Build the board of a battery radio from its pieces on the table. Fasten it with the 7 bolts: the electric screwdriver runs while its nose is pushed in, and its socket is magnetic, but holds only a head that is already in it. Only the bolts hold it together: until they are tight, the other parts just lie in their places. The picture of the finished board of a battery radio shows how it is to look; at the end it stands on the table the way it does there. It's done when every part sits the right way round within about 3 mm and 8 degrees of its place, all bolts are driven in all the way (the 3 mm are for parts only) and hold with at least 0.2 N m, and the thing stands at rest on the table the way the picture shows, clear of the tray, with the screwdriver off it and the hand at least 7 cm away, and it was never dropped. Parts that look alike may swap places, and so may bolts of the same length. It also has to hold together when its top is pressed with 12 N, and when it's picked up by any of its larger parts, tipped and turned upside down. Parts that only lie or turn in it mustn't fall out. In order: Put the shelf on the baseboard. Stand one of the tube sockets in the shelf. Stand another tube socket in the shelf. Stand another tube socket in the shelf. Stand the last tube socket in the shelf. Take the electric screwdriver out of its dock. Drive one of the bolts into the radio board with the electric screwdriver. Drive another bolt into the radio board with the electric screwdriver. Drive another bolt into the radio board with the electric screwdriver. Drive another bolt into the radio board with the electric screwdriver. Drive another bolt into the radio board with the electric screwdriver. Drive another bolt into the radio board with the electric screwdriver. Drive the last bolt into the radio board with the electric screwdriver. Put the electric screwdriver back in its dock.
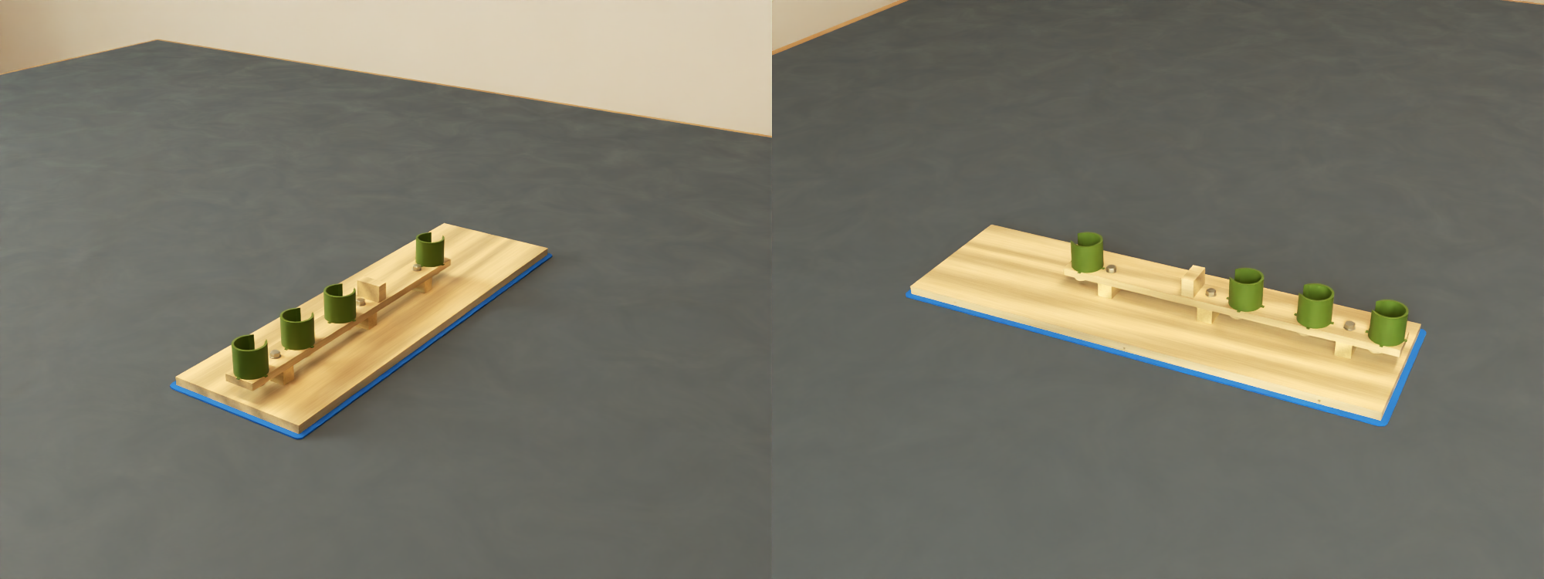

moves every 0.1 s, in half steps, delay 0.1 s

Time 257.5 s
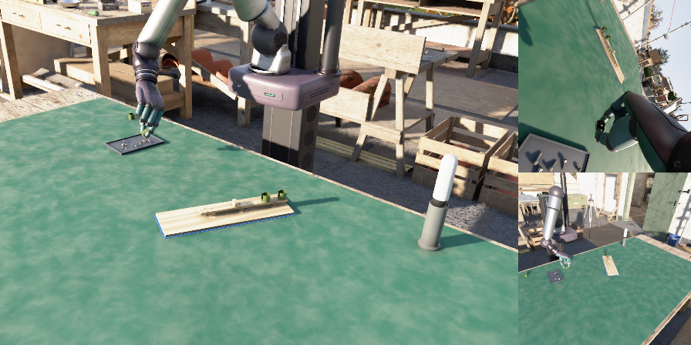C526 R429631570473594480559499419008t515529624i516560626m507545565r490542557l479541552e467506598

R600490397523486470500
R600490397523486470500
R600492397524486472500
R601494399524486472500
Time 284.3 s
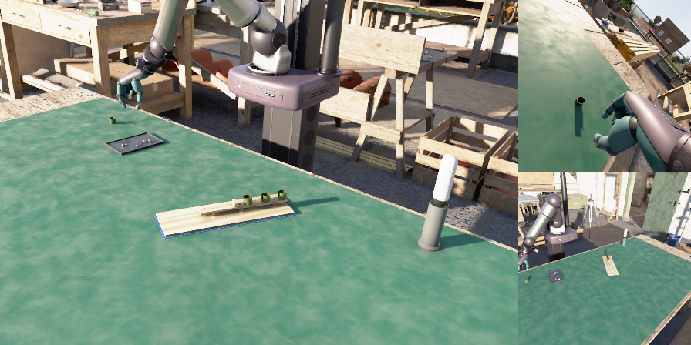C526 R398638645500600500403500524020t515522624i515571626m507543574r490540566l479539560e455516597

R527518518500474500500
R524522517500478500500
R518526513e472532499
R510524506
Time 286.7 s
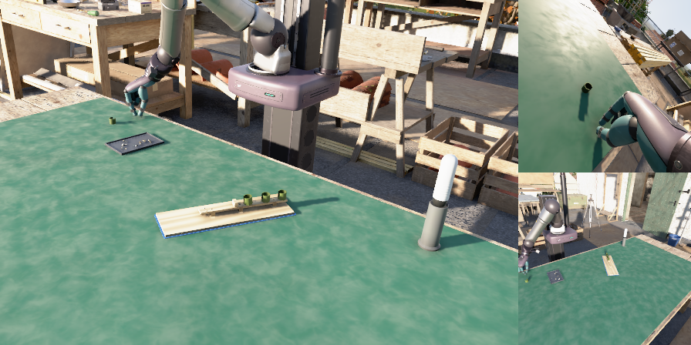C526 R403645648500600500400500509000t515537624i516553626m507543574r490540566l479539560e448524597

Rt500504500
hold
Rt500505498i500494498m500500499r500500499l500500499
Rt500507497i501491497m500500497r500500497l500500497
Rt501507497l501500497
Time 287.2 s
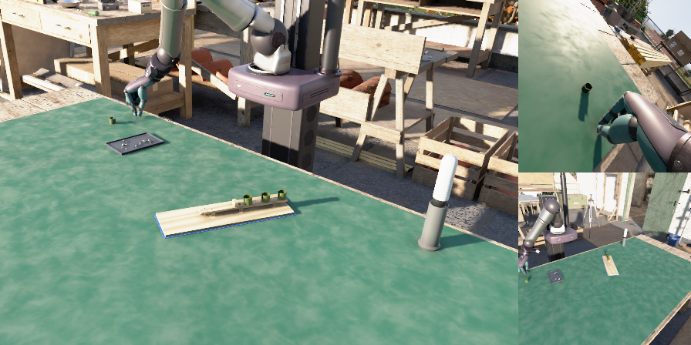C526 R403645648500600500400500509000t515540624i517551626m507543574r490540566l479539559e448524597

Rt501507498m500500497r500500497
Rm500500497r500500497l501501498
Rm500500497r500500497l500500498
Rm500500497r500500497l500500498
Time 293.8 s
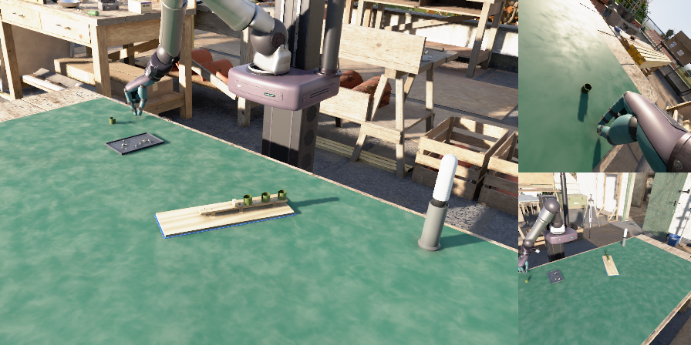C526 R402644648500600500400500509000t515539624i517552625m507544566r490542558l479541553e449523598

R457444464500510500500t500487500i499514499m500500505l500498505
R443448451500514500500r500500502l500499504e548450502
R438458444500516500500r500500502
R437474443500516500500r500500502
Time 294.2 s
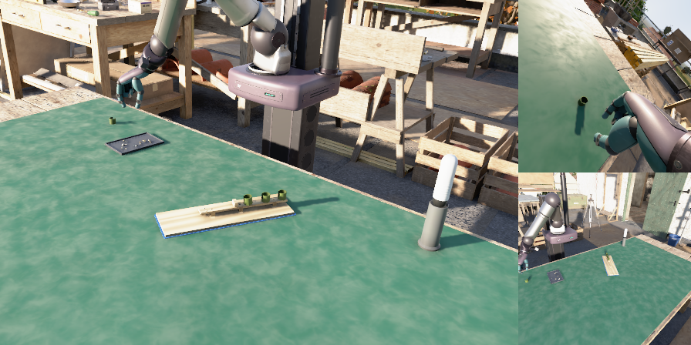C526 R397636643500600500401500513019t515523624i515571625m507544573r490541563l478539559e455515599

R442492449500514500500r500500502
R452510455500512500500
R467524470
R481530481
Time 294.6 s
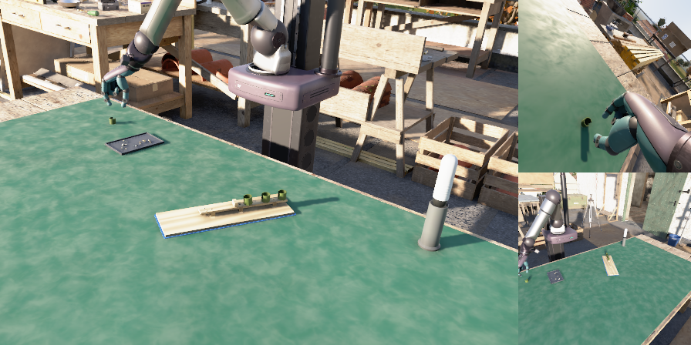C526 R388634635501600500402501521020t515522624i515571625m507544574r490541565l478539560e458512600

R491524491
R498516496
hold
R501502502
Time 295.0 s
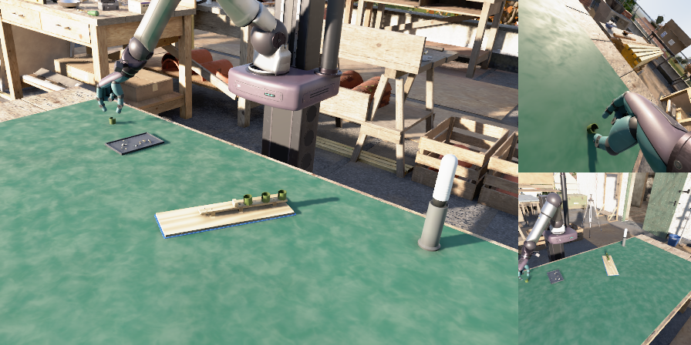C526 R385638632501600500403501523020t515522624i515571625m507544574r490541566l478539560e455516597

hold
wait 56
R503502501501504502500
R502514499501514502500
R503526496501520502500
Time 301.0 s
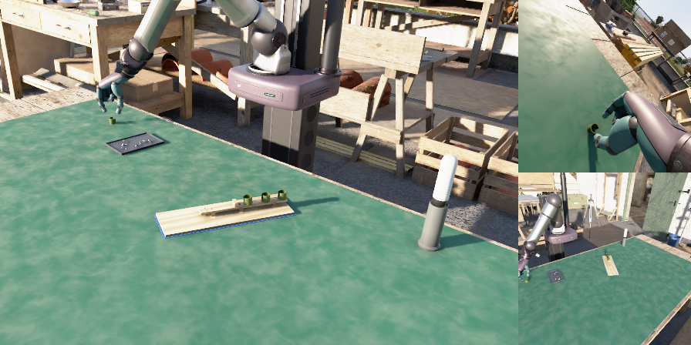C526 R385638633501600500403501523020t515522624i515571625m507544574r490541566l478539560e455517596

R502532495500518500500
R501530497
R502524499
R503516501
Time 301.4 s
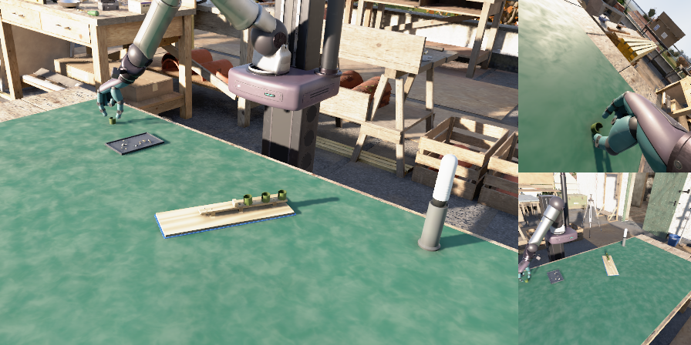C526 R385642632500600500405500532020t515522624i515571625m507544574r490541566l478539560e454521592

R503512501
hold
R501504502
hold
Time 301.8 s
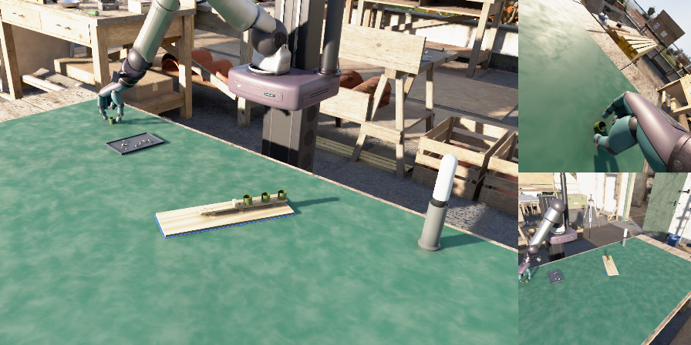C526 R385645632500600500405500532020t515522624i515571625m507544574r490541566l478539560e453524590

hold
Rt500502500i500499500
Rt500505500i500496500
hold
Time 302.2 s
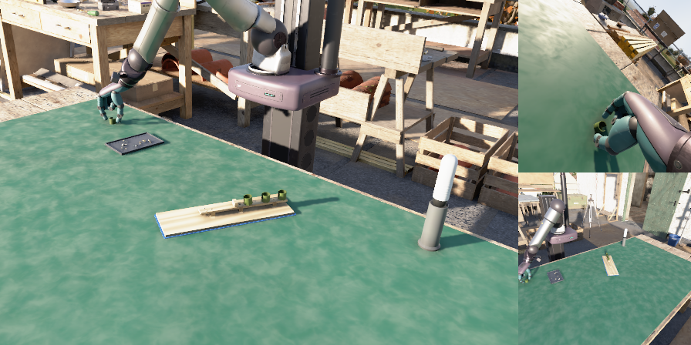C526 R385645632500600500405500532019t515523624i515571625m507544574r490541566l478539560e453524590

Rt500504500i500496500
Rt500504500i500496500
Ri500496500
Rt500504500i500496500
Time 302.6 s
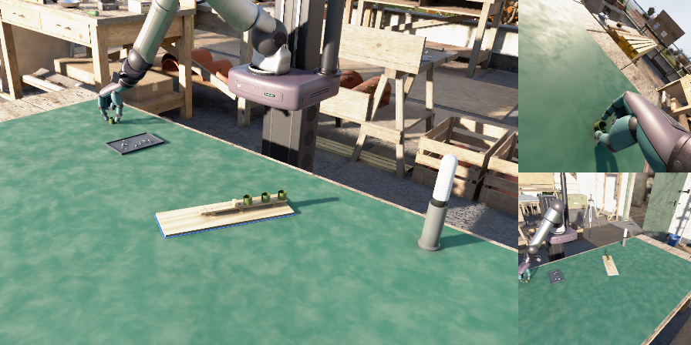C526 R385645632500600500405500532011t515528624i515566625m507544574r490541566l478539560e453524590

Rt500504500i500496500
Rt500504500i500496500
Rt500502499i500498499
Rt501506498i501494498m500500498r500500498l501501498
Rm500500497r500500497
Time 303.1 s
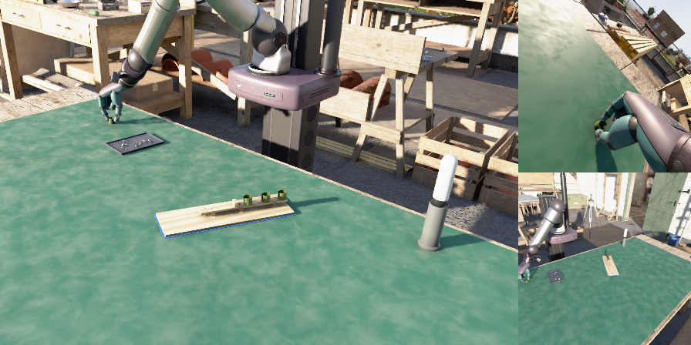C526 R385645632500600500405500532008t515531625i515563626m507544574r490541566l478539560e453524590

Rt500507498i501493498l501500497
Rm500500497r500500497l500500497
Rm500500497r500500497
Rm500500497l500500498
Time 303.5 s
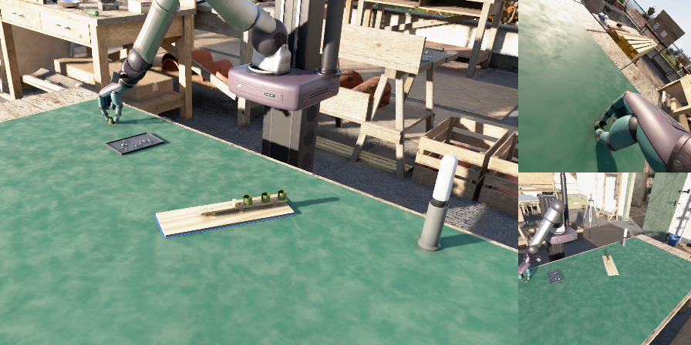C526 R385645632500600500405500532007t515531624i515563625m507544571r490540562l479539557e453524590

Rt501506499m500500497r500500497l500501498
Rm500500497l500501498
Rm500500497r500501498l500501498
hold
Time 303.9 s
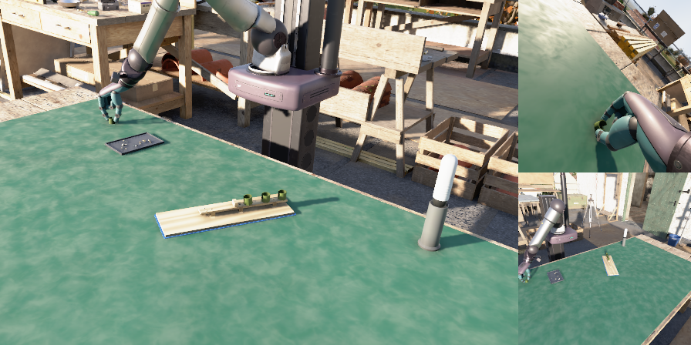C526 R385645632500600500405500532007t515531624i515562625m507544567r490540559l479540554e453524590

Rr500501499
Rr499501499
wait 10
Ri501494499
hold
hold
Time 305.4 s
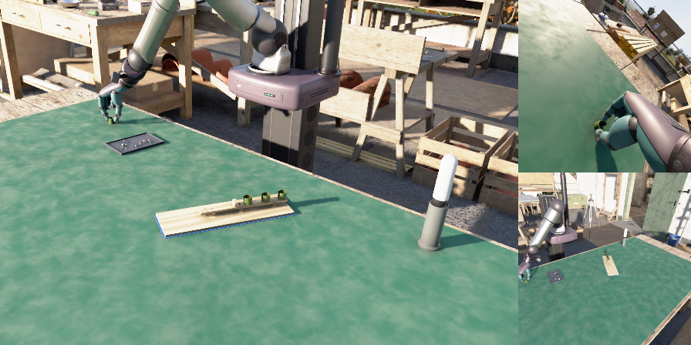C526 R385645632500600500405500532007t515531624i515562625m507544565r490542557l478541553e453524590

hold
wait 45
R503496501i501493498
R504482498
R505464493501498502500
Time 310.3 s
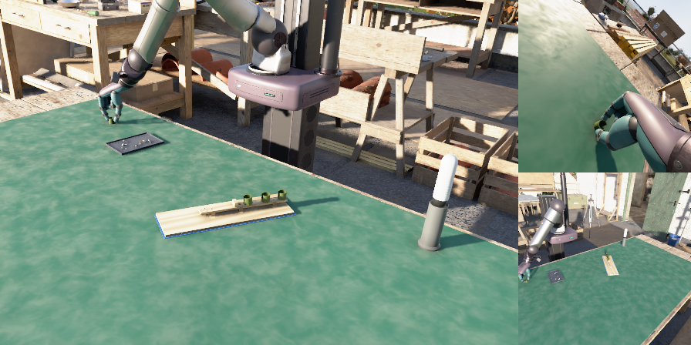C526 R385645632500600500405500532007t515531624i515563625m507544565r490542557l478541553e453524590

R518454473501488502500e537458501
R533454451500478500500e552456487
R551458424500466500500
R564464406500456500500
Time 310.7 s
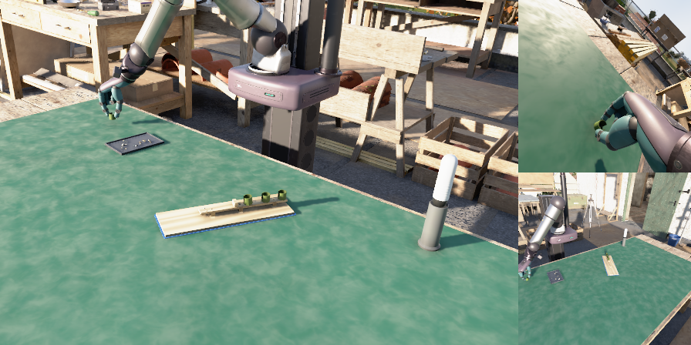C526 R387640629500600501404500528007t515531624i516562625m507544565r490542557l478541553e457519590

R573472393500450500500
R577476388500448500500
R576480386499446498500
R577482384499446498500e574472478
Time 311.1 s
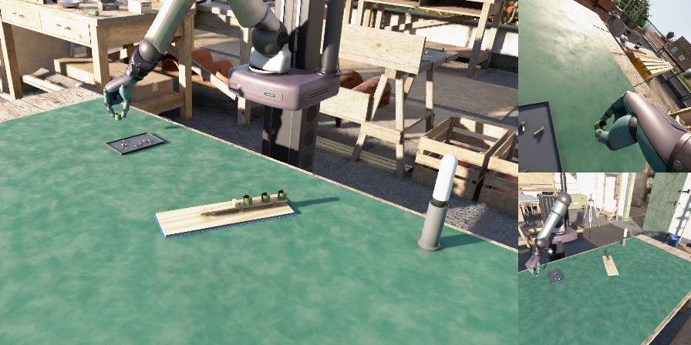C526 R397635613499600501400499504007t515531624i516562625m507544565r490542557l478541553e469514584

R577484384499446498500
R577486384500446500500
R578486385498446501500
R578488385497446499500e563478495
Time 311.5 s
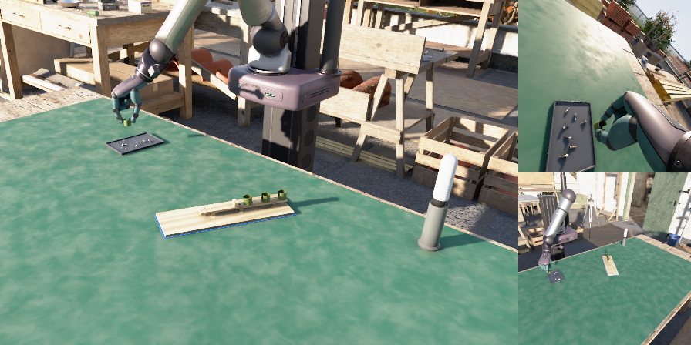C526 R408632595500600501403500476007t515531624i516562625m507544565r490542557l478541553e480510581

R578488385497446499500
R578492385499446498500
R578492385500446500500
R576494386500446500500e541488501
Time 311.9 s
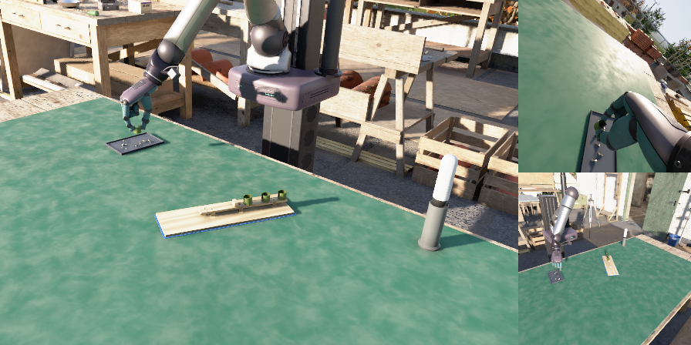C526 R420631577499600500414500449007t515531624i516562625m507544565r490542557l478541553e490506580

R574492385499446498500
R574492385499446498500
R574492385499446498500e525494501
R575492387497446499500
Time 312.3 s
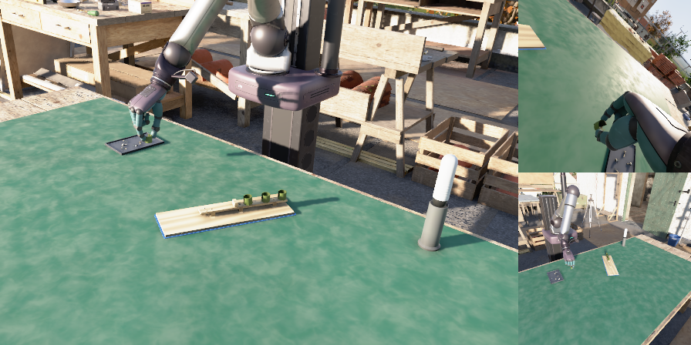C526 R432630559500600500432500427007t515531624i516562625m507544565r490542557l478541553e496504581

R575494389497446499500
R575494389497446499500i501494498
R575496389500446500500e514508488
R577496388500446500500
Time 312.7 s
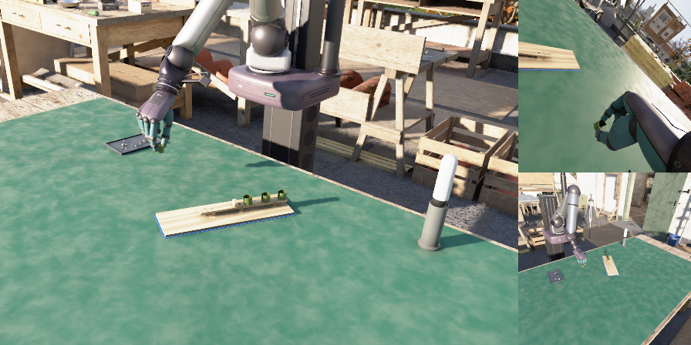C526 R443629541500600500455500411007t515531624i516562625m507544565r490542557l478541553e499504580

R579498387500446500500
R579498387499446498500
R577500388499446498500e511528465
R575500387499446498500
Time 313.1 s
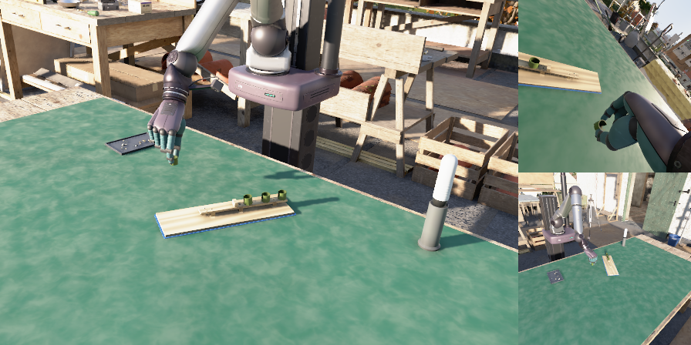C526 R455629524500600500483500401007t515531624i516562625m507544565r490542557l478541553e501506577

R573504388497446499500
R570508392498448501500
R566512401498452501500
R561514410500458500500
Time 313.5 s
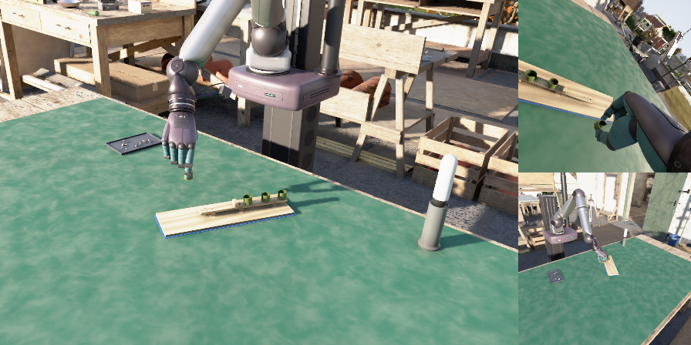C526 R466629506500600500512500401007t515531624i516562625m507544565r490542557l478541553e502511571

R553518423499464498500
R541524440499472498500
R525530462
R512532480t501507498
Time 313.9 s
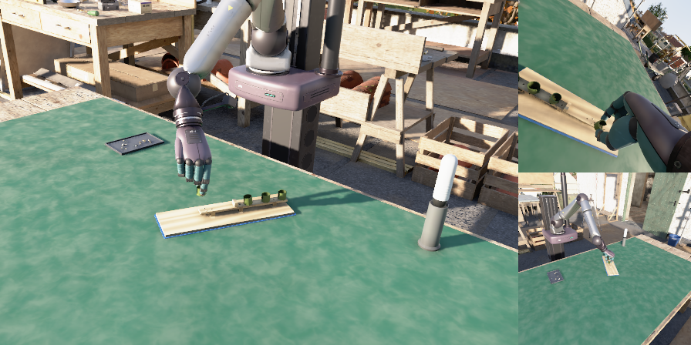C526 R475632493500600501532500405007t515531624i516562625m507544565r490542557l478541553e504518565

R503524494
hold
Rt501506498
hold
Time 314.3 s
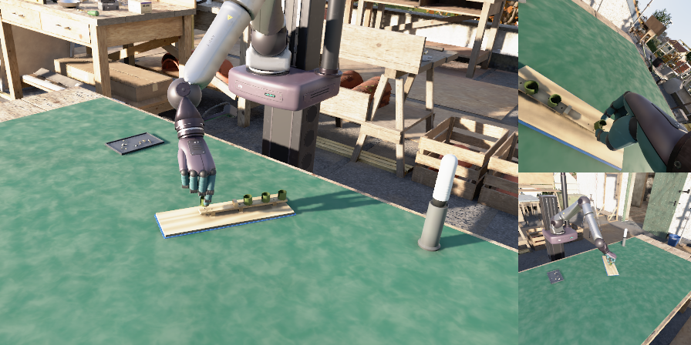C526 R476637490500600500535500406006t515532624i516562625m507544565r490542557l478541553e503522562

hold
hold
R499498503500498500500
hold
hold
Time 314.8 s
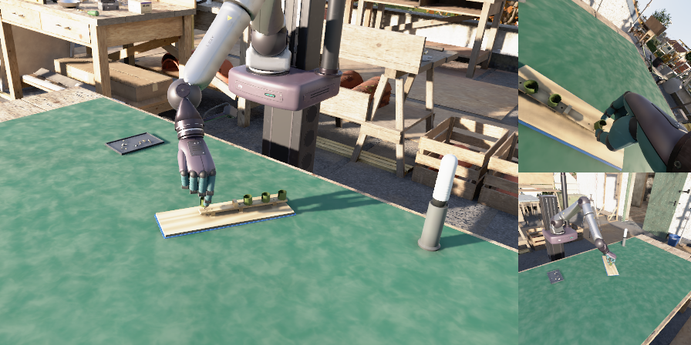C526 R476637490501600500535500406006t516531624i516562625m507544565r490542557l478541553e503522562

hold
hold
R501498502
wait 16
Rt500506499
hold
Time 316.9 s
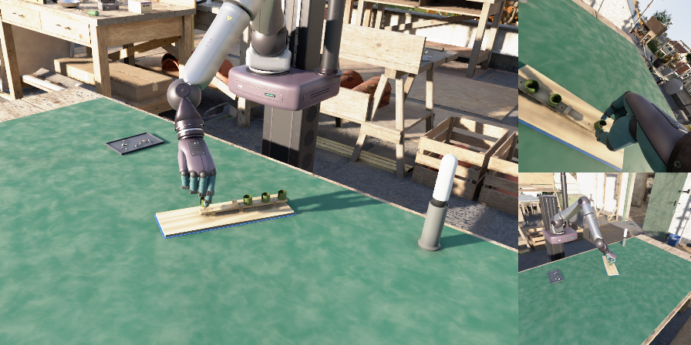C526 R476637490500600500536500407006t516531624i516562625m507544565r490542557l478541553e503522562

hold
hold
hold
R500502504498502501500
R500506504496502500500
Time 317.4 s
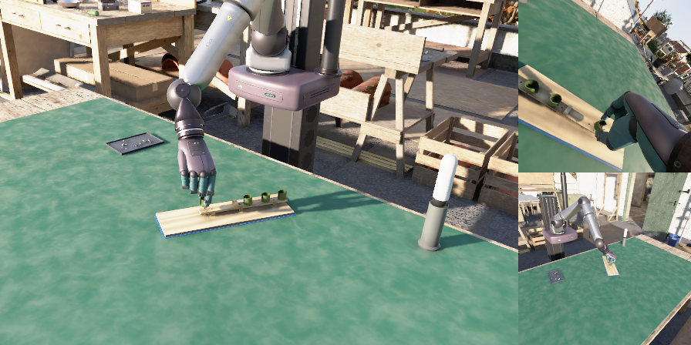C526 R476637490500600500536500407007t515531624i516562625m507544565r490542557l478541553e503522562

R500510504
R499510503
R501508502
R501506502
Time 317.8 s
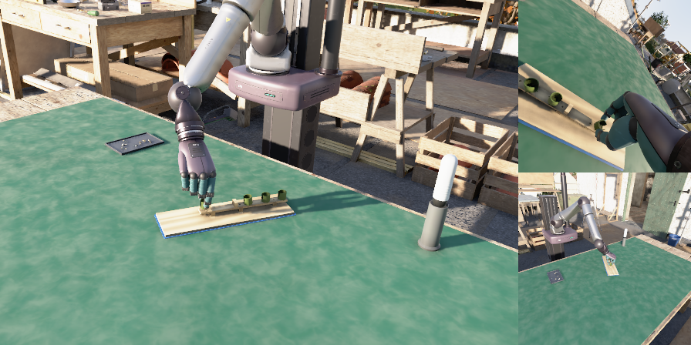C526 R476638490500600499535498406007t515531624i516562625m507544565r490542557l478541553e502523562

hold
hold
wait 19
Ri501495499
Rt500502500i500498500
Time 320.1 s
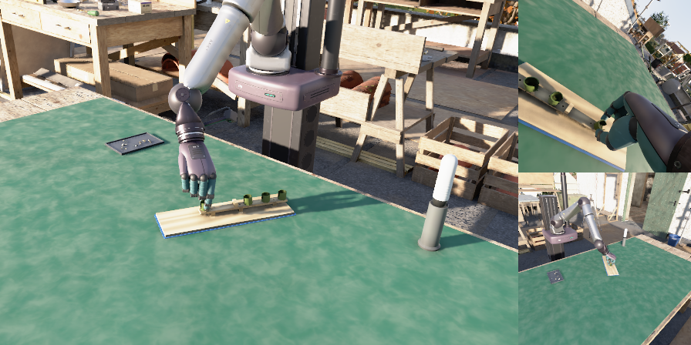C526 R476639490500600498535498406007t515531624i516562625m507544565r490542557l478541553e502523561

Rt500499500i500501500
Rt500497500i500502500
Rt500495500i500504500
Rt500493500i500506500m500499503r500499502l500500502
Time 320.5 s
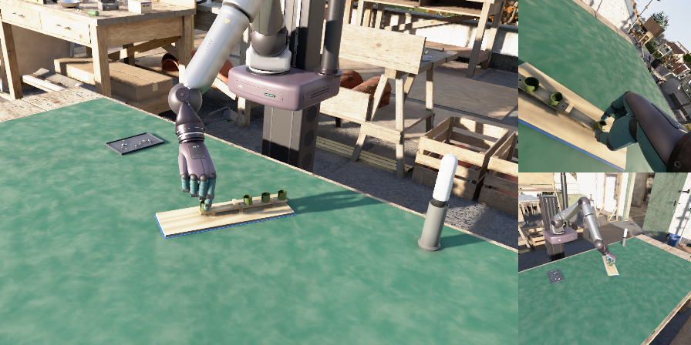C526 R476639490500600498535498406009t515530624i516564625m507544565r490542557l478541553e502523561

Rt500495500m499500506r500499505l500499504
Rm499500506r501499506l500499505
Ri499501500m500500506r500499506l500499504
Rl501499503
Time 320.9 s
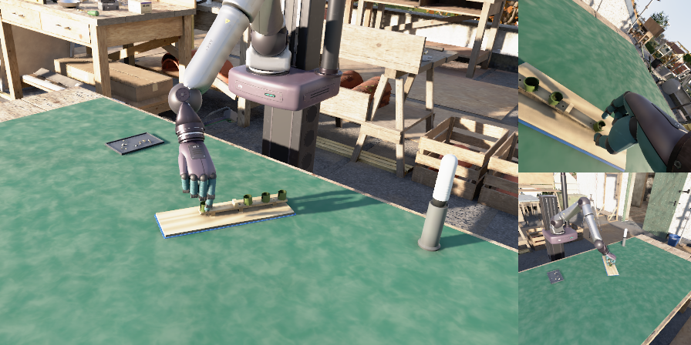C526 R476639490500600498535498406018t515524624i516570625m506544570r490541562l478540556e502523561

Rm500500502r500500502
Rm500500501
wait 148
R499496503
R499480503
R501462502
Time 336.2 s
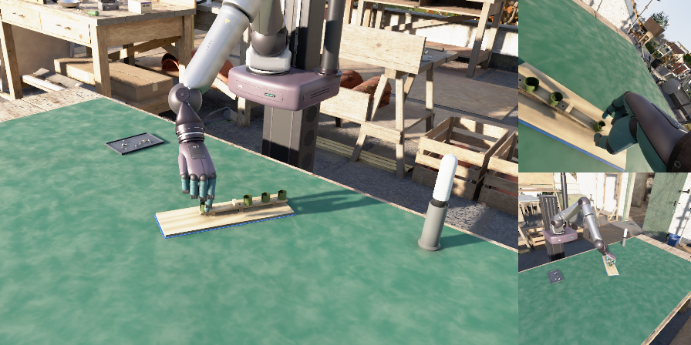C526 R476639490500600498535498406018t515523624i515570625m507543574r490540566l479539559e502523561

R513446503496496500500
R530440505492490502500
R557444511485480501500
R584454515479470502500
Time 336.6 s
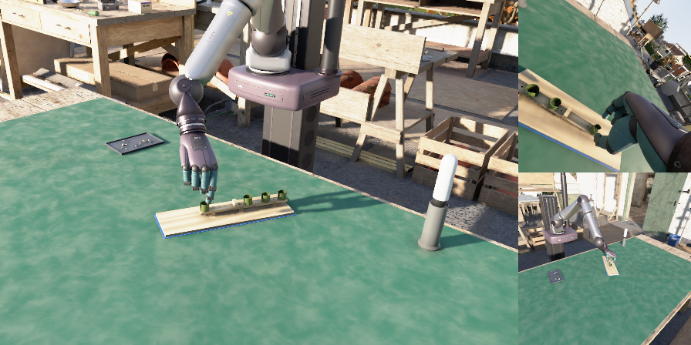C526 R478633490500600497537497407018t515523624i515570625m507543574r490540566l479539559e503519564

R606464517473464505500
R617472518470460507500
R623476520468460508500
R623480520468460508500
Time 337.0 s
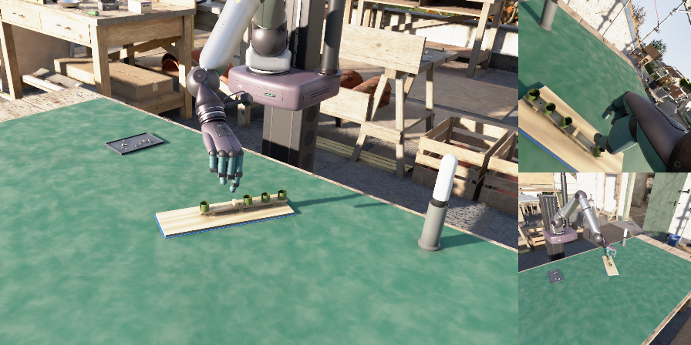C526 R492626492500599484552487416018t515523624i515570625m507543574r490540566l479539559e505512570

R625482519467462510500e532480519
R624482517465464511500
R622484518464464514500
R618486520463464515500
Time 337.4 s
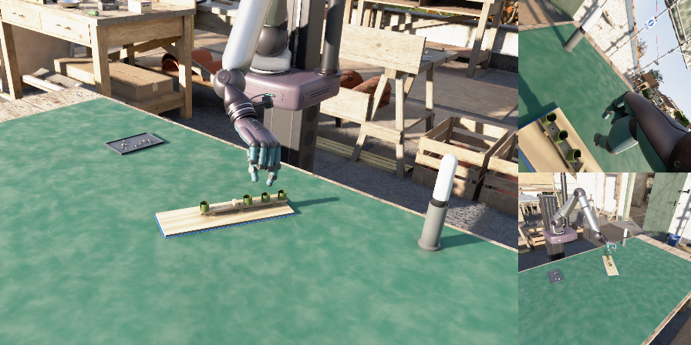C526 R511624493499595467569477431018t515523624i515570625m507543574r490540566l479539559e510508573

R618488520461466516500
R617490518462468517500
R616490516460470518500
R613492514460470518500
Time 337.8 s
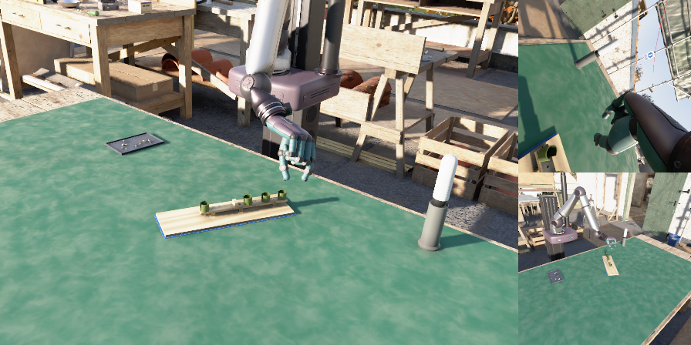C526 R530621495500586449582471450018t515523624i515570625m507543574r490540566l479539559e516507575

R613494514461472520500e569512498
R612496512459474521500
R610496513459474521500
R607496512457476522500
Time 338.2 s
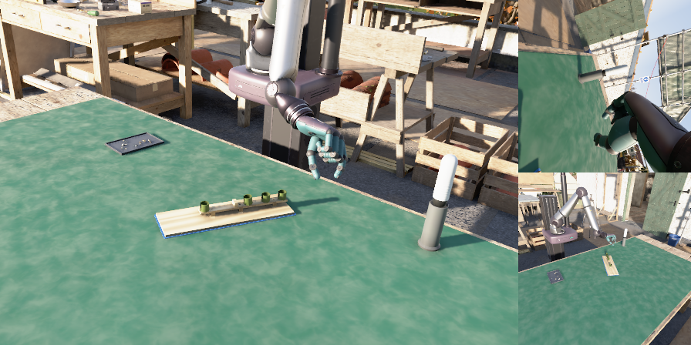C526 R547620496500574433591472470018t515523624i515570625m507543574r490540566l479539559e526508575

R607496510457478522500
R606496508456480525500
R604496509456482525500
R601498509454482524500
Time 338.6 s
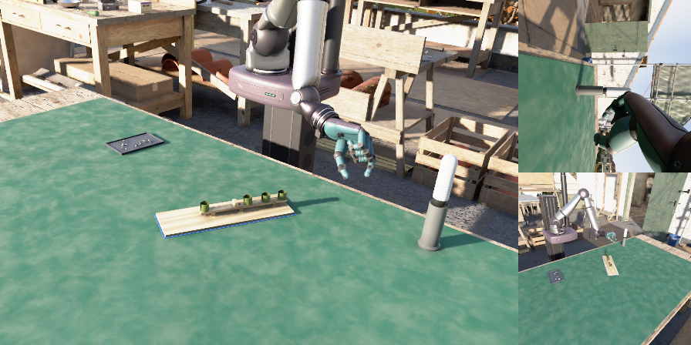C526 R564619496501557418597479487018t515523624i515570625m507543574r490540566l479539559e537512575

R599500509454484524500
R600502507454486524500
R601500504454490524500
R601500500453492522500e587554520
